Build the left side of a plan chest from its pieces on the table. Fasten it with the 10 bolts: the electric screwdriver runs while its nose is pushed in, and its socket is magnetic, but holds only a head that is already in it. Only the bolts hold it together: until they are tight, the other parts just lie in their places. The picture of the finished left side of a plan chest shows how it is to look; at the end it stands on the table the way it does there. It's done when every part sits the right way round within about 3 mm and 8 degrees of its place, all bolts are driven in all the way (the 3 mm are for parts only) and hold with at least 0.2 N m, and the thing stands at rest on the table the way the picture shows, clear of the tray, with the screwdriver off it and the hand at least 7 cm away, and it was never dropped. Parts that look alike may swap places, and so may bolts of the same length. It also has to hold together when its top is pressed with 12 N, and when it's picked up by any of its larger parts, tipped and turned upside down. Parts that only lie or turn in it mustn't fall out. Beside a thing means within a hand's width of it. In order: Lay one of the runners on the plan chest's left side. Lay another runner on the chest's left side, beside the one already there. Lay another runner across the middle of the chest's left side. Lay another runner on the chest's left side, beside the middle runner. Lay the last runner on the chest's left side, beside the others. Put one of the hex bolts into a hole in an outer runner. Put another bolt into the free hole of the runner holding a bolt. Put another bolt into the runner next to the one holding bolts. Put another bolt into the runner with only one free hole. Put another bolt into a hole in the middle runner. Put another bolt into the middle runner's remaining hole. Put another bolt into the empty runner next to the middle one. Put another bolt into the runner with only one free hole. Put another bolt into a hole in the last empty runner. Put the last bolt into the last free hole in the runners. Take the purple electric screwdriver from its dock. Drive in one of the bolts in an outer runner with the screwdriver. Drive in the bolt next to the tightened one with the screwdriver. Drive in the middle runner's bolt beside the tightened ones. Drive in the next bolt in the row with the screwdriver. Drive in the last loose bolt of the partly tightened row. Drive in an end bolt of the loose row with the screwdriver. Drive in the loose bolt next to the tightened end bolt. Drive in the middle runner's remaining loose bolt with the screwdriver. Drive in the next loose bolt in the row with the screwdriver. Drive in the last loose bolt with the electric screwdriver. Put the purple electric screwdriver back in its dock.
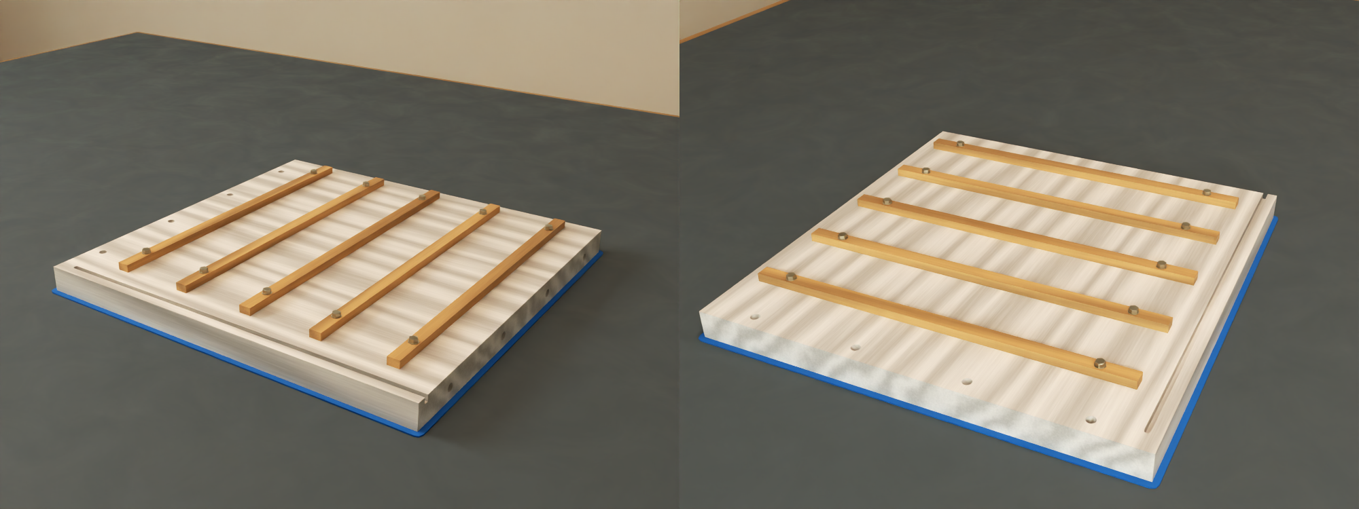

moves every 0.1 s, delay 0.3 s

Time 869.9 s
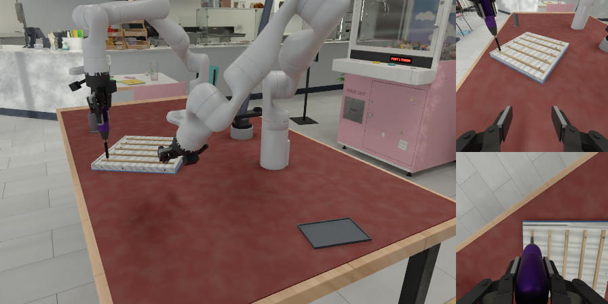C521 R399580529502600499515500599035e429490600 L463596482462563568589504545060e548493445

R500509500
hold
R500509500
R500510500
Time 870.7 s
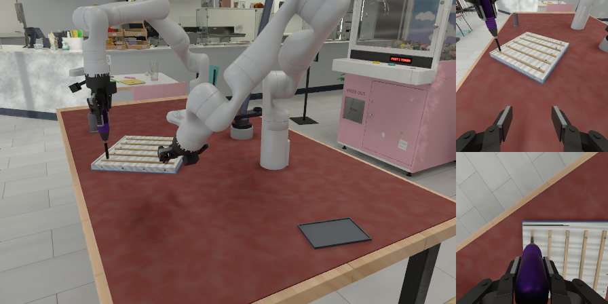C521 R399581529502600500515500599035e429491600 L463596482462563568589504545060e548493445

R500511500
hold
R500511500
hold
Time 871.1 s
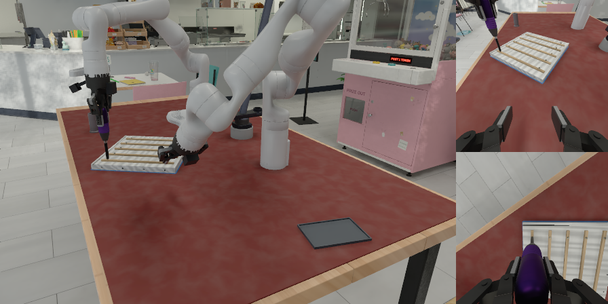C521 R399581529502600500515500599035e429491600 L463596482462563568589504545060e548493445

R500512500
hold
R500511500
hold
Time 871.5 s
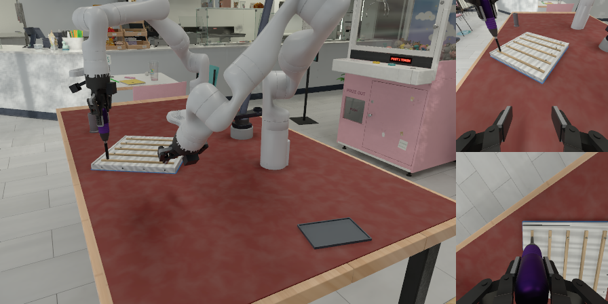C521 R399581529502600500515500599035e429491600 L463596482462563568589504545060e548493445

hold
hold
hold
R500511500
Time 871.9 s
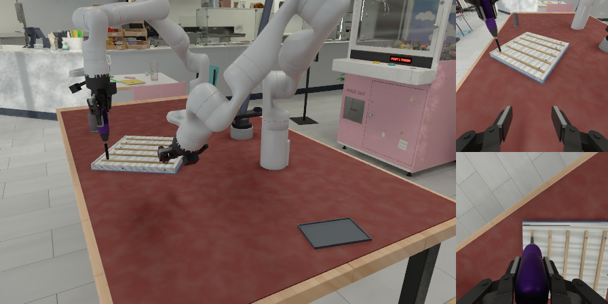C521 R399581529502600500515500599035e429491599 L463596482462563568589504545060e548493445

hold
hold
hold
hold
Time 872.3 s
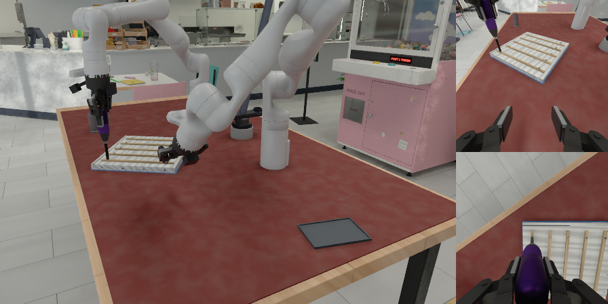C521 R399581529502600500515500599035e429491599 L463596482462563568589504545060e548493445

R500511500
hold
hold
hold
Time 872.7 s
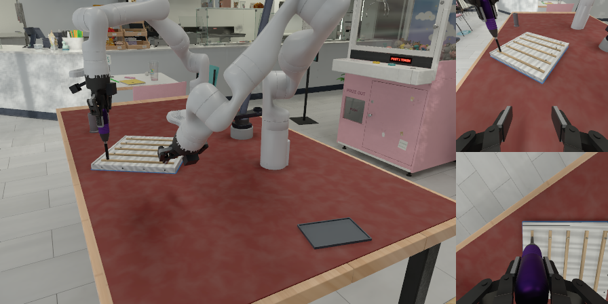C521 R399581529502600500515500599035e429491599 L463596482462563568589504545060e548493445

R500511500
hold
hold
hold
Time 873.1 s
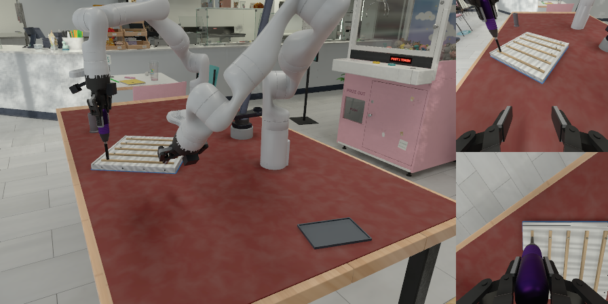C521 R399581529502600500515500599035e429491599 L463596482462563568589504545060e548493445

hold
hold
hold
hold
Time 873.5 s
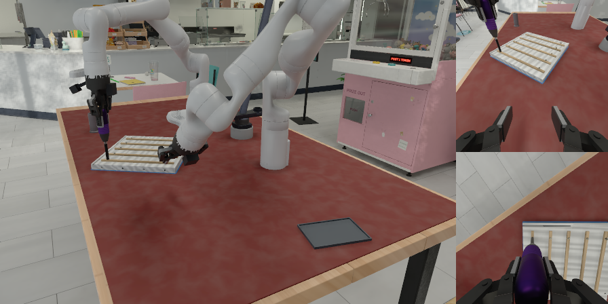C521 R399582529502600500515500599034e429491599 L463596482462563568589504545060e548493445

hold
hold
hold
hold
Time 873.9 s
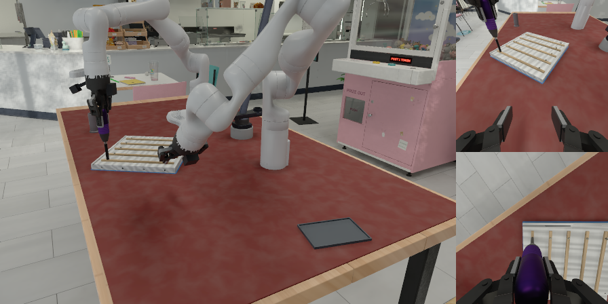C521 R399582529502600500515500599034e429491599 L463596482462563568589504545060e548493445

hold
hold
hold
hold
hold
